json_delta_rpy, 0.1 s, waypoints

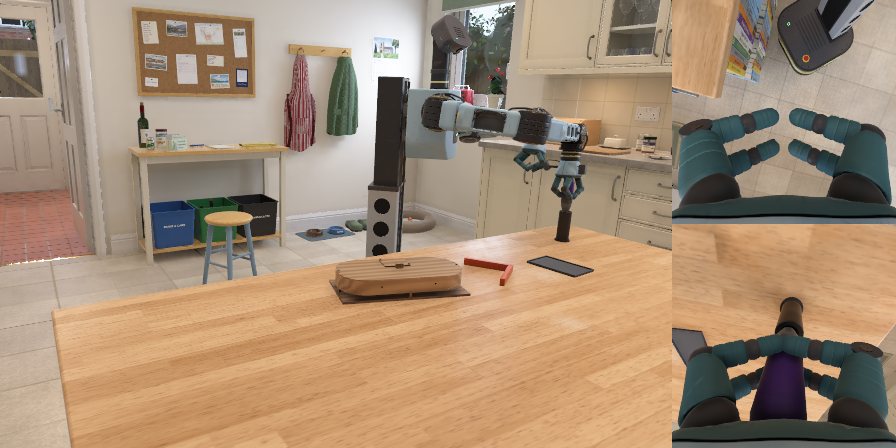R 493 -72 892, 1 -12 -99, 57 82 -9, 0, tips 19 -7 104, 19 6 103, -19 12 107, -19 -13 109. L 405 293 932, -17 -30 -94, -87 50 0, 8, tips 19 12 109, 19 -12 109, -19 -12 109, -19 12 109. Base. Camera 172 -1887 1228, -24 94 -25, 97 25 2

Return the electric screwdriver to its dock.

{"right": {"position": {"x": 0.3, "y": 0.4, "z": -11.5}, "rotation": {"roll": 0.2, "pitch": 0.4, "yaw": 0.0}, "thumb": {"thumb_x": 0.0, "thumb_y": 3.0, "thumb_z": -2.0}, "index": {"index_x": 0.0, "index_y": -4.3, "index_z": -3.0}, "middle": {"middle_x": 0.0, "middle_y": -12.1, "middle_z": -9.1}, "ring": {"ring_x": 0.0, "ring_y": 14.0, "ring_z": -12.0}}, "left": {"position": {"x": -0.2, "y": -0.3, "z": 0.2}, "thumb": {"thumb_x": 0.0, "thumb_y": 0.1, "thumb_z": 0.1}, "index": {"index_x": 0.0, "index_y": -0.2, "index_z": 0.2}, "middle": {"middle_x": 0.0, "middle_y": 0.4, "middle_z": -0.3}, "ring": {"ring_x": 0.0, "ring_y": 0.1, "ring_z": -0.3}}, "base": {"forward": 0.0, "left": 0.2, "turn_left": 0.0}}
